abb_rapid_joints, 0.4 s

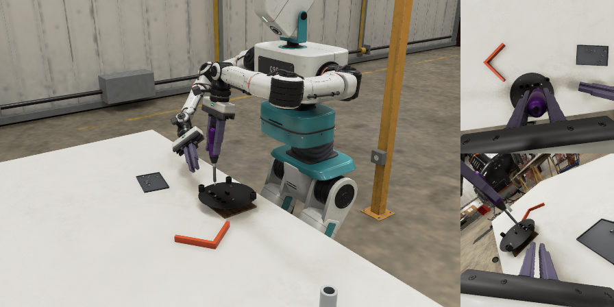R joints 30 72 -68 107 -30 30 -62, 398 -159 67, 27 87 -42, 62 -49 -61, 10. L joints 97 18 -90 109 -93 91 -87, 412 20 203, 17 0 -98, 5 -100 1, 33. Torso joints 355. Base. Camera 1081 1237 751, -48 -79 -38, -85 52 -2
T_ROB_R: MoveAbsJ [30.5,72.2,-68.2,107.1,-30.4,30.2,-61.6], vmax, fine, tool0;
T_ROB_R: g_MoveTo 9.9;
T_ROB_L: MoveAbsJ [96.7,18.4,-89.7,108.7,-93.3,90.5,-87.1], vmax, fine, tool0;
T_ROB_L: g_MoveTo 33.3;
Set_torso [354.7];
Set_base [0.0,0.0,0.0];

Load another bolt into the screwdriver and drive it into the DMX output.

T_ROB_R: MoveAbsJ [54.6,72.3,-85.5,107.0,-54.4,31.9,0.7], vmax, fine, tool0;
T_ROB_R: g_MoveTo 10.1;
T_ROB_L: MoveAbsJ [95.6,28.4,-90.5,111.4,-94.6,89.5,-94.3], vmax, fine, tool0;
T_ROB_L: g_MoveTo 23.1;
